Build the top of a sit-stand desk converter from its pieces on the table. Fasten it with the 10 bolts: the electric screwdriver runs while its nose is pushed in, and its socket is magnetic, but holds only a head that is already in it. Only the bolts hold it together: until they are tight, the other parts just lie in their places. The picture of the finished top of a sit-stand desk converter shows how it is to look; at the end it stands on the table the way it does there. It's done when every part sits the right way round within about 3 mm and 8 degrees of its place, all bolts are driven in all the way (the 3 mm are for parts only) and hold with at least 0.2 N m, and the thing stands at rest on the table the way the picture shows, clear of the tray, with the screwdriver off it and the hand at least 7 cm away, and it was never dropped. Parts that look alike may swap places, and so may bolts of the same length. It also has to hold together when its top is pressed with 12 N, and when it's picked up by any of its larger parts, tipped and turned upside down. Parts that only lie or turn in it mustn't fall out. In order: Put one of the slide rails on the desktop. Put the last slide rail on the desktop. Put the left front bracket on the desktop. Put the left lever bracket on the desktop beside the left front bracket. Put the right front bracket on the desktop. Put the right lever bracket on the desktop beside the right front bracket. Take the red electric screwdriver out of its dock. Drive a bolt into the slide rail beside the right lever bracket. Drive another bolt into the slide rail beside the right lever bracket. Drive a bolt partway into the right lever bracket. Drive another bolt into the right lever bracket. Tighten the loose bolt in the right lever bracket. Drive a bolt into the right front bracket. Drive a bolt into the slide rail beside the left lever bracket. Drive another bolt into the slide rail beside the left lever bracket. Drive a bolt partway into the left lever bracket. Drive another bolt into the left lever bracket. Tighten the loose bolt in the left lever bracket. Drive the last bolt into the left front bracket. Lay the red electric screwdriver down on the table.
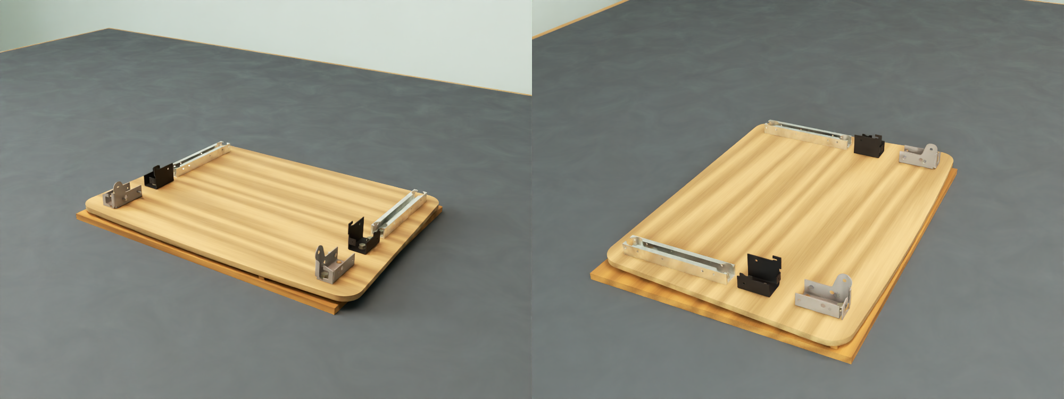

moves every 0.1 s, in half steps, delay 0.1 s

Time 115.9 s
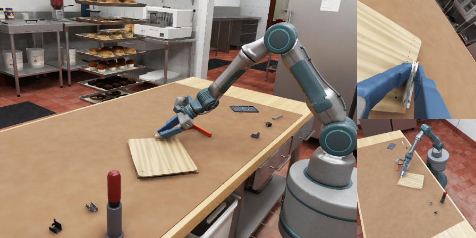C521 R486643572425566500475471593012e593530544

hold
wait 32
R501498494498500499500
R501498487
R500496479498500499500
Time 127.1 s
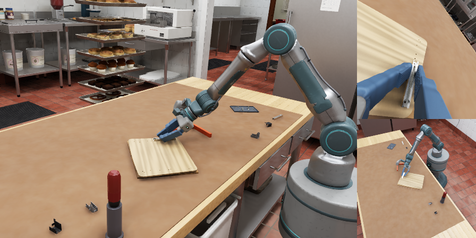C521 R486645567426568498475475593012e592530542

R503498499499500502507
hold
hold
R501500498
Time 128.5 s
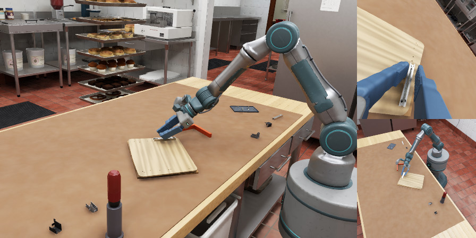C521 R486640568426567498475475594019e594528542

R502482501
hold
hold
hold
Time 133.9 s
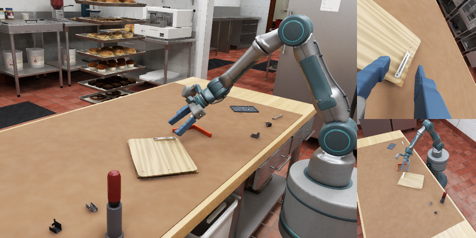C521 R500632577425567497463463585060e605522543

R589496563524476498500
R594496566525474496500
R599498569526474494500
R598498571525474491500
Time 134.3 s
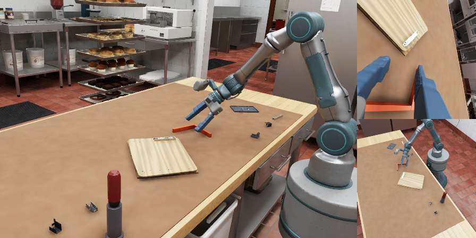C521 R519632591427569496448449568060e614519548

R596498567524476490500
R592498565524476490500
R593498563522476489500
R590498564521478487500
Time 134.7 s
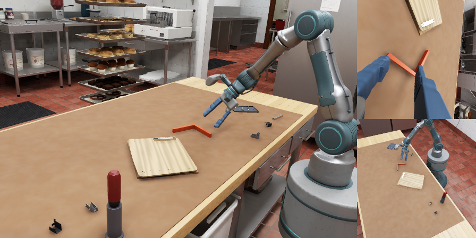C521 R539632605432574495434442548060e623518552

R588498565522478485500
R588496565520478484500
R590494564519478483500
R590496564518480480500
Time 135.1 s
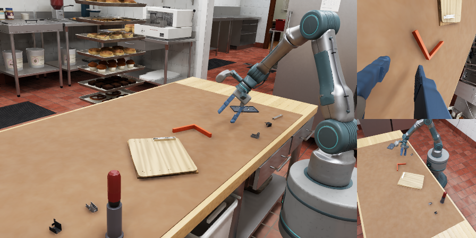C521 R559631619441581496422444527060e630517556

R589496561516480479500
R589496561514480478500
R593496563514480478500
R597494568514478476500
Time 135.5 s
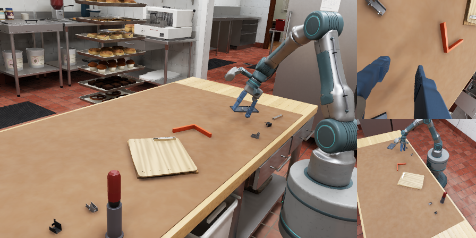C521 R578631632454589497412454508060e635518560

R600494572513480473500
R598496571511482472500
R593498568508482473500
R591500567507482472500
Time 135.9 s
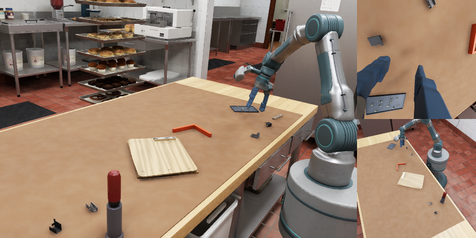C521 R600630647471596499405471491060e639521566

R592498565507484472500
R590496564505486471500
R585496561502488471500
R567498549501490478500
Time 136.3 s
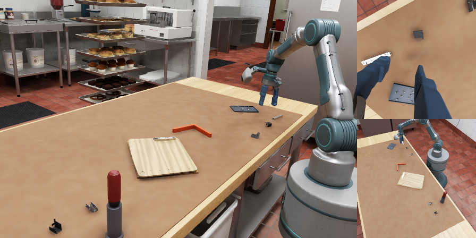C521 R619630660491600499403491479060e641525574

R548498533502494485500
R523498515503496490500
R507498504
R499498497501500498500
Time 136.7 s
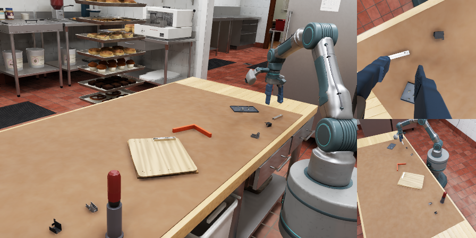C521 R628630666500600499403500474060e642529579

hold
hold
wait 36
R502498501501504503500
R504500505502514505500
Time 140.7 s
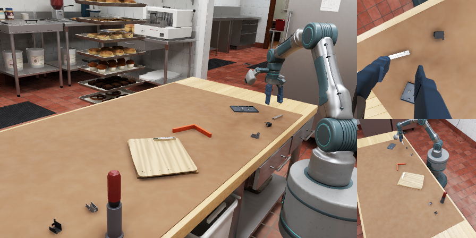C521 R628631666501600499403500475060e642529579

R510504510505528512500
R515508515506542517500
R518508521508554523500
R519508527507560524500
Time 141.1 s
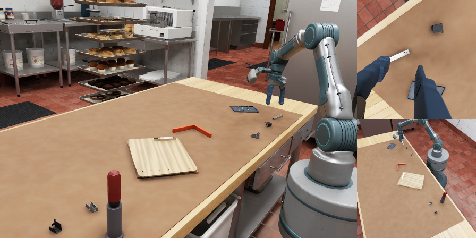C521 R630632669493600502400493494060e644529580

R520508530507562524500
R520508530507566524500
R518508529507564524500
R519510524505556524500
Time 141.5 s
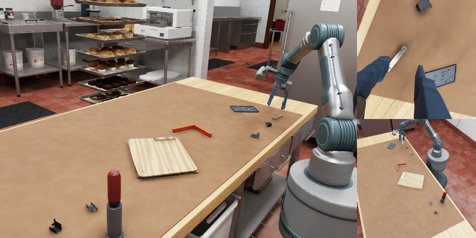C521 R634635675479597514411475538060e650530580

R515514518504542518500
R507514508502524508500
R501508503503510504500
R500502500
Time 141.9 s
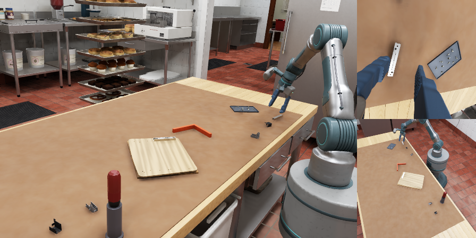C521 R636638679473593524431464563060e653530581

hold
hold
hold
hold
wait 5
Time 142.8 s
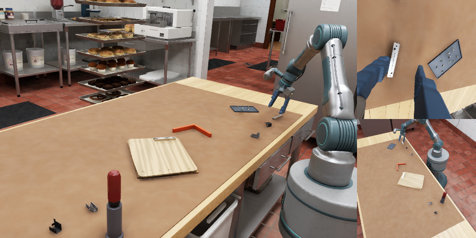C521 R636639680472593525432463563060e653530581

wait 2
R501502498
R503512499
R503522499
R504528497
R503528499
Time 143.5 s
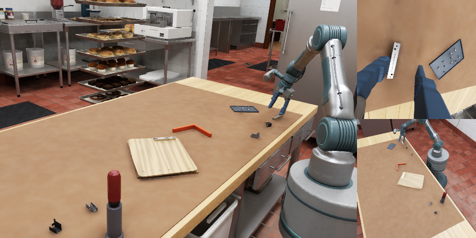C521 R637641680472593525432463564060e653531582

R497522501
R494510503
R491498504
R493492505
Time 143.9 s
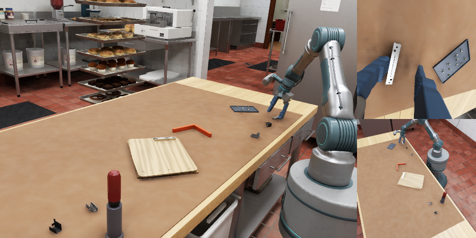C521 R636647680472593524432463564060e653533585

R493488505
R493488505
R492488507
R492488507
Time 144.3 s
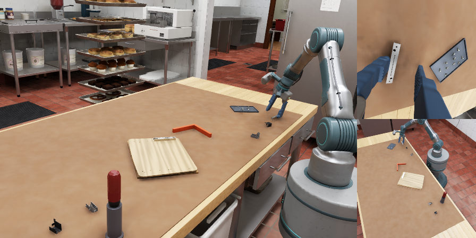C521 R635645682472593525432463564060e652534585

R492490507
R492492507
R493490505
R494486503
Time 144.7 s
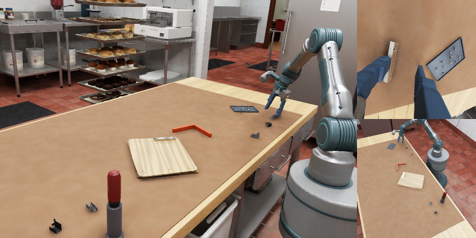C521 R633644684473593525432463564060e651534586

R498478499
R502478497
R503484495
R502494497
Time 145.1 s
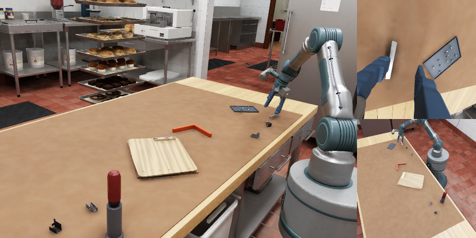C521 R632640685472593525432463564060e651534585

hold
hold
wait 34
R502502497
R501512494
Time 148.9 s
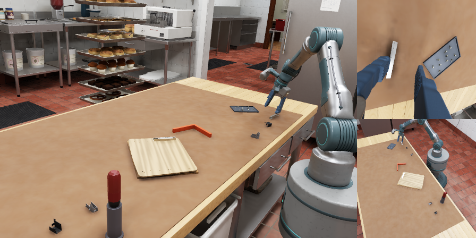C521 R632640684472593525432463563060e651533585

R502522492501498498500
R503528495
R500524500500500500500
R495512504
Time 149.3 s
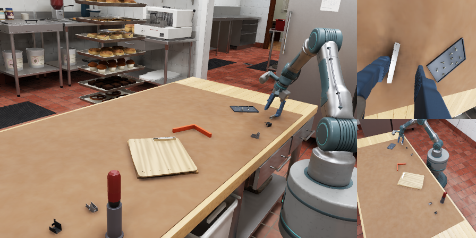C521 R633646684473593525431463563060e651535586

R493498505
R492490507
R492486507
R490488506
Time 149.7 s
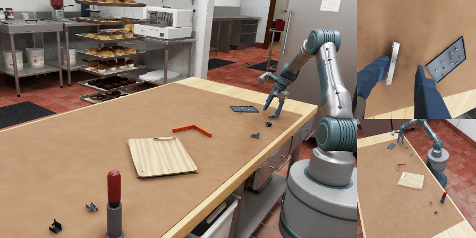C521 R631646685473593524432463563060e651536587

R490486506
R493484505
R496482503
R499478497
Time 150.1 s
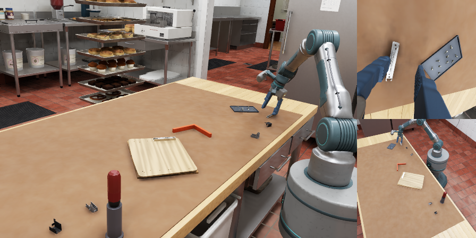C521 R629643687473593524432464563060e650536588

R502480497
hold
hold
hold
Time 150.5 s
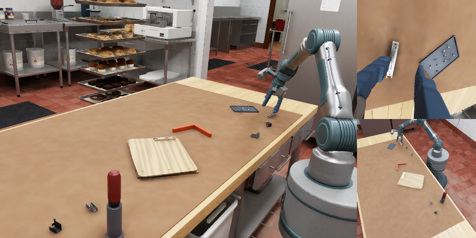C521 R630641687473593524432463563060e650535587

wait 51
R500492496498500499460
R500482496496500503460
R502474492490498506460
R506476485480496512475
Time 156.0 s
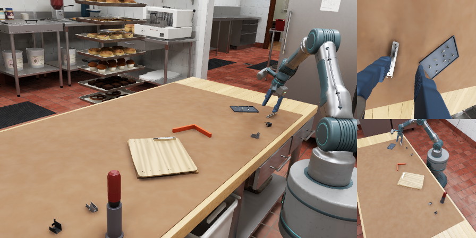C521 R629640687472593523432464564044e650535587

R507482479468494516500
R507490474458492522500
R509490471454488525500
R509490471456486526500
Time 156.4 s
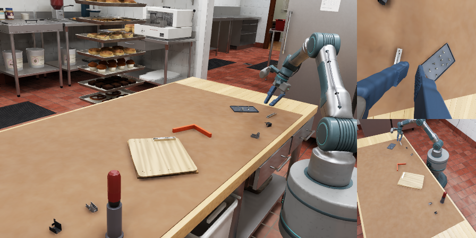C521 R631636683462592502433471568019e654541593

R509490471459484525500
R509492468458482527500
R509500471461484524500
R511514476469486519500
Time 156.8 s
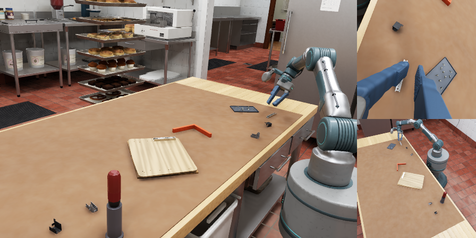C521 R633634678448580470430480569019e659559604

R505528482480488512500
R501540489490494506500
R498538495
R500528496499500502500
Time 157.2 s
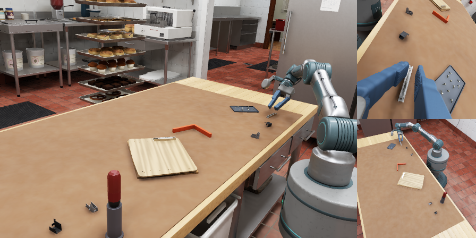C521 R634640675444569454427484566019e661574611

R501514498
R501504498
hold
hold
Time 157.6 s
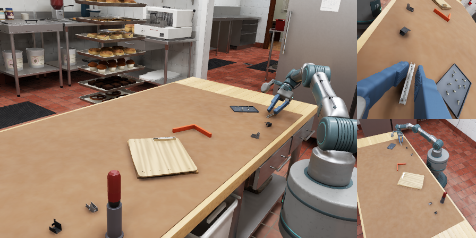C521 R634644675443568454427484566019e662577612

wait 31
R500498496
R500502496
R500504496
R500506496
